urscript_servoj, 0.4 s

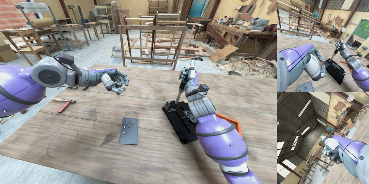R joints 50 23 -22 110 -15 -25 130, 633 -97 294, 64 76 13, 75 -65 12, 0, tips 54 100 78, 22 35 61, 5 32 59, -11 29 55. L joints 70 73 -36 131 90 -41 61, 442 105 287, -11 -81 -57, -99 13 0, 5, tips 17 -33 106, 18 -61 108, 6 -44 74, -10 -40 66. Torso joints 389. Base. Head 10 42. Camera 181 15 515, 73 13 -67, 18 -98 0
servoj([0.8714, 0.3966, -0.3838, 1.9268, -0.2552, -0.4423, 2.2639]) # right
rq_move(255) # right
set_thumb([0.054, 0.100, 0.078]) # right
set_index([0.022, 0.035, 0.061]) # right
set_middle([0.005, 0.032, 0.059]) # right
set_ring([-0.011, 0.029, 0.055]) # right
servoj([1.2269, 1.2742, -0.6271, 2.2857, 1.5762, -0.7081, 1.0612]) # left
rq_move(242) # left
set_thumb([0.017, -0.033, 0.106]) # left
set_index([0.018, -0.061, 0.108]) # left
set_middle([0.006, -0.044, 0.074]) # left
set_ring([-0.010, -0.040, 0.066]) # left
set_torso([0.389])
set_base([0.000, 0.000, 0.0000])
set_head([0.1777, 0.7342])

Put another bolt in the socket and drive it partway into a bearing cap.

servoj([0.8601, 0.3866, -0.3750, 1.9186, -0.2655, -0.4255, 2.2679]) # right
set_index([0.022, 0.038, 0.060]) # right
set_middle([0.005, 0.036, 0.056]) # right
set_ring([-0.011, 0.032, 0.053]) # right
servoj([1.2288, 1.2719, -0.6275, 2.2842, 1.5754, -0.7103, 1.0618]) # left
rq_move(243) # left
set_middle([0.006, -0.043, 0.074]) # left
